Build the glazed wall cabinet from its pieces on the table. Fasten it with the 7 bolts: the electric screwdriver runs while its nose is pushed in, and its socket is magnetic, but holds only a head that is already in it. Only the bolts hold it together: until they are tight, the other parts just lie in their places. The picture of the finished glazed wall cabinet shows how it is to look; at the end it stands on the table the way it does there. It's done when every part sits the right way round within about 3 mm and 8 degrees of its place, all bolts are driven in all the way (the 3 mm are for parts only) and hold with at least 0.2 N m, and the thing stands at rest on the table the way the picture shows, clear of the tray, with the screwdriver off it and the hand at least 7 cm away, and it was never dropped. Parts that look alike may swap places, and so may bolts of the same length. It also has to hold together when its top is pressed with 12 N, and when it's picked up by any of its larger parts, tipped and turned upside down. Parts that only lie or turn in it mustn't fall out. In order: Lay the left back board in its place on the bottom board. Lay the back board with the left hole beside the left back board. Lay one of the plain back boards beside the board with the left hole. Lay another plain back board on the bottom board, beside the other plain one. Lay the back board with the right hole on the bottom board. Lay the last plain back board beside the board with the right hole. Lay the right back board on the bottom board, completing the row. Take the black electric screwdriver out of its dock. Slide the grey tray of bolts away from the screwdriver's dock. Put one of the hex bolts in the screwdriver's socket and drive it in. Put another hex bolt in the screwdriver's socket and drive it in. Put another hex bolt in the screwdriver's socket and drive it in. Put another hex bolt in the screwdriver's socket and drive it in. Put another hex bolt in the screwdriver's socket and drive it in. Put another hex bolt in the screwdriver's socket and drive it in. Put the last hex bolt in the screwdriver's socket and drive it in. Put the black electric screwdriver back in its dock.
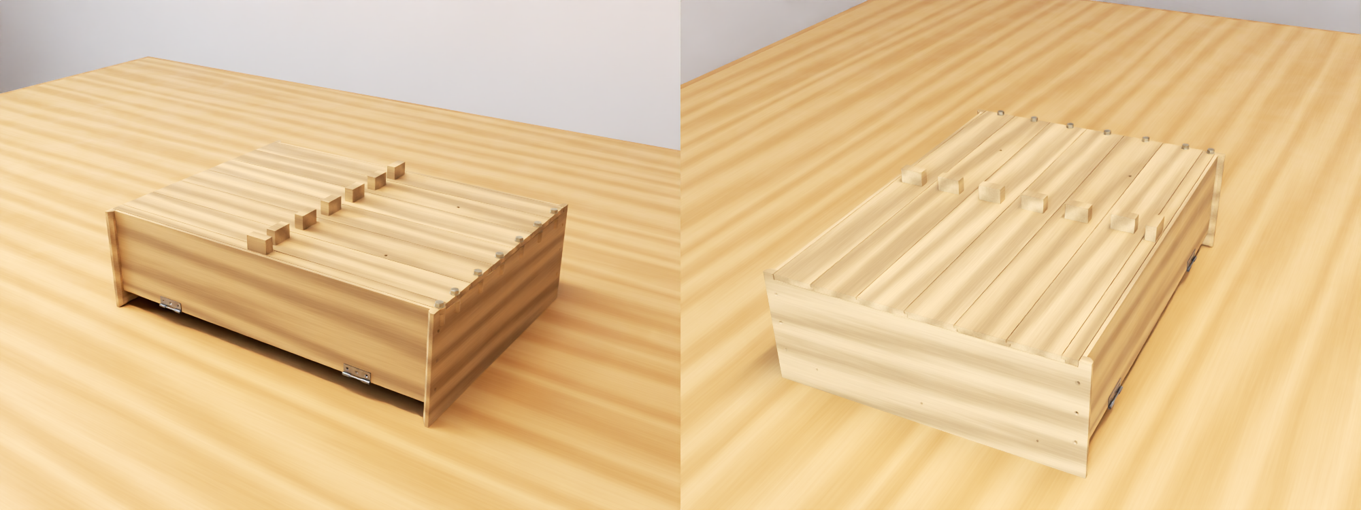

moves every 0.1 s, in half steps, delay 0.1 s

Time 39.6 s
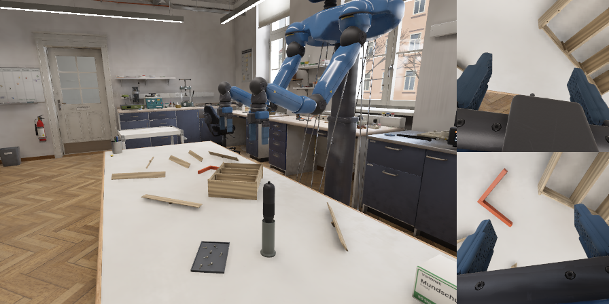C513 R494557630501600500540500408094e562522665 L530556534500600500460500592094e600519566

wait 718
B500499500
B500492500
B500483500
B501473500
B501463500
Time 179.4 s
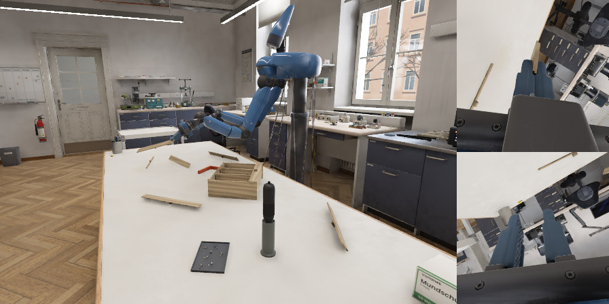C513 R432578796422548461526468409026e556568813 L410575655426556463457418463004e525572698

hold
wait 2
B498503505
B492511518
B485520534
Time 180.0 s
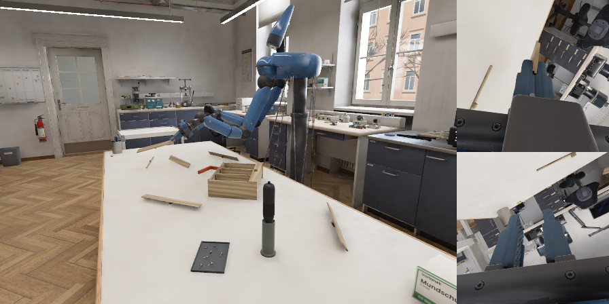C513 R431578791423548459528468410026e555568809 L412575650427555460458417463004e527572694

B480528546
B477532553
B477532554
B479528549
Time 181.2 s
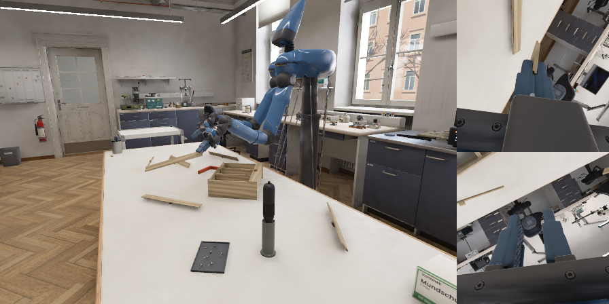C513 R439578696441548435557468424026e549568756 L468575558445556438473418450004e561572638

B485535553
B488530545
B491521532
B496511517
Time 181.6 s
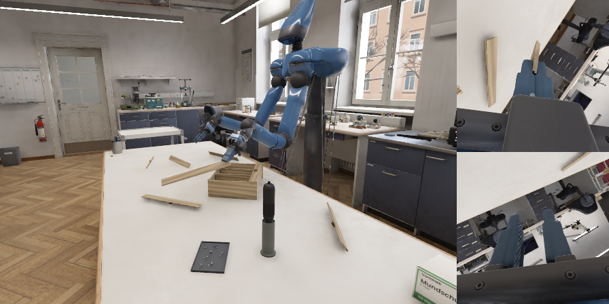C513 R449578658450549428567469432026e549568734 L497576525453556432480418447004e577572619

B498506511
B499513519
B498525534
B497535547
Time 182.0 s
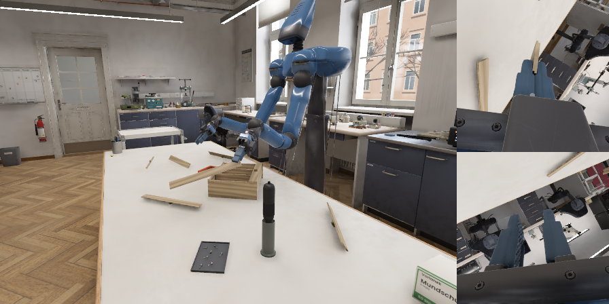C513 R453578644455548424571468438026e549568724 L509574514458555428483417447004e584572610

B495541555
B494542556
B495537551
B497527539
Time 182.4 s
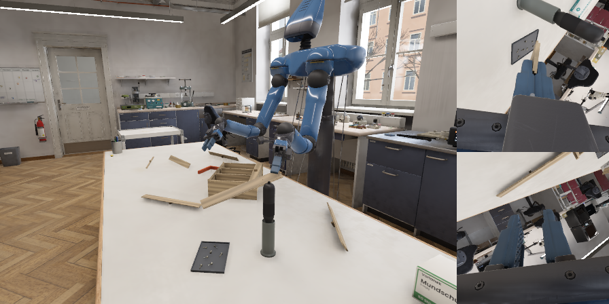C513 R471578598468549419581469450026e551568695 L548577478470556423493418443004e605572589

B498515523
hold
hold
hold
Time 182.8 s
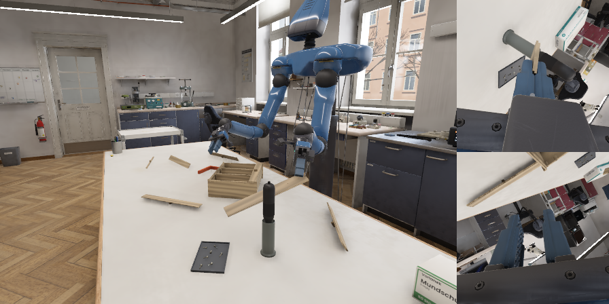C513 R476578590471548417582469453026e553568689 L558575474473556421495418444004e610572585

hold
hold
hold
hold
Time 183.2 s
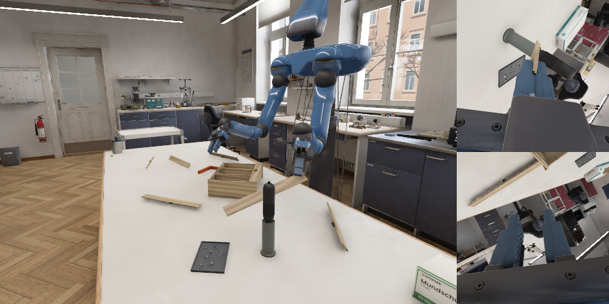C513 R476578589471549417582469453026e553568688 L558576473473556421495418443004e610572585

hold
hold
hold
hold
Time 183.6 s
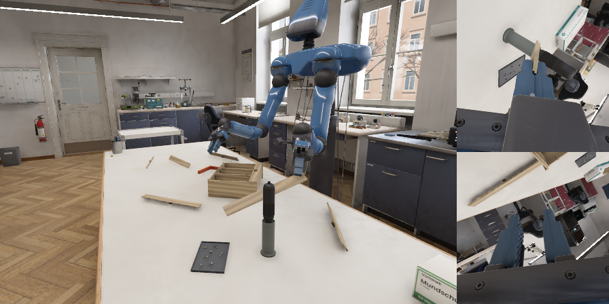C513 R476578590471548417582468453026e553568688 L557575474473556421495418444004e610572585

hold
hold
hold
hold
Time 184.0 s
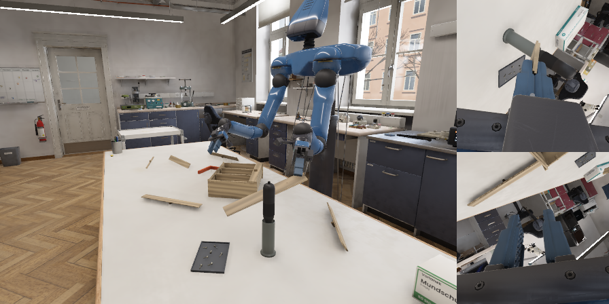C513 R476578590471548417582468453026e553568688 L558575474473556421495418444004e610572585

hold
hold
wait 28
R502498498500500502500 L498500504502500502500
R506492482501496510500 L488502517512504505500
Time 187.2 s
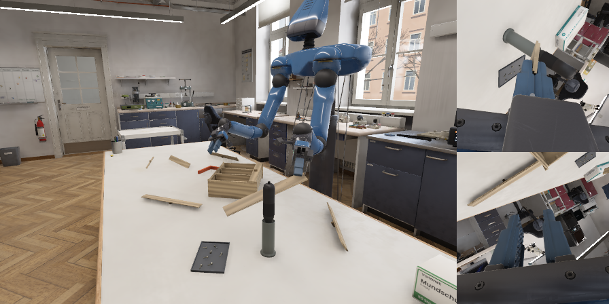C513 R476578589471548417583469453026e553568688 L557576474473556422495418443004e610572585

R512484463504490520500 L477504534523508510500
R518476441507484533500 L461508555537512518500
R523472426508480541500 L447512571548516523500
R526468418508478547500 L440512583554518525500
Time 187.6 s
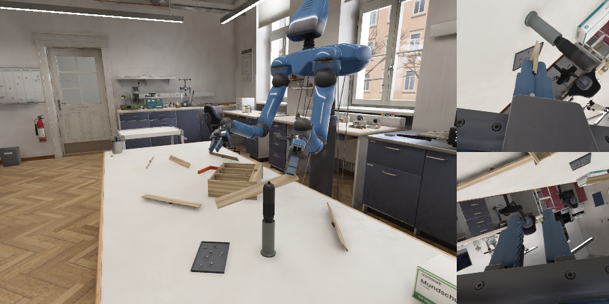C513 R479573577470545416592491462026e552565682 L549577485460570441498435424004e609571583

R524466414508478547500 L440510587556520525500
R522464416508478547500 L440508587556520525500
R522464420508480545500 L442504587556518527500
R516474437507484535500 L442500587558518528500
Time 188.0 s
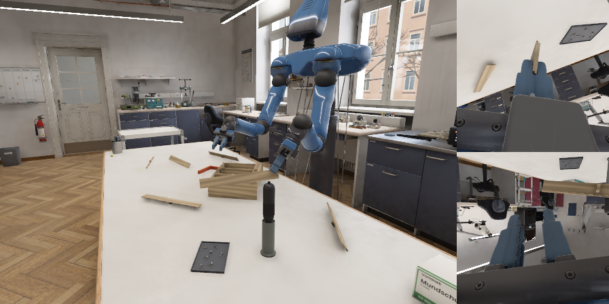C513 R484566559469540414594526478026e551558671 L536579504440577479496470405004e607569579

R512484459504488522500 L440500587558520526500
R506492480501494510500 L440498587556520525500
L440496587556518527500
L444494587556518527500
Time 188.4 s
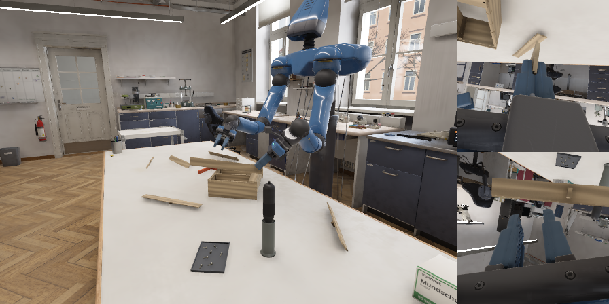C513 R486564553470538413592536484026e551555668 L523579523426564519484510402004e605567577

R500500502500500500500 L450492584552518525500
L462494563540514518500
L474494540529508513500
L488496519515504507500
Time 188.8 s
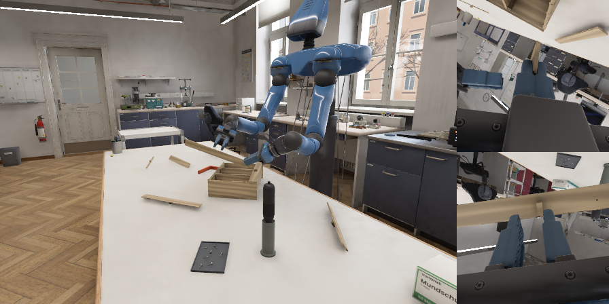C513 R486564553470538413592536484026e551555668 L514578537421544544471536411004e603566577

L497498506
L500498500
hold
hold
hold
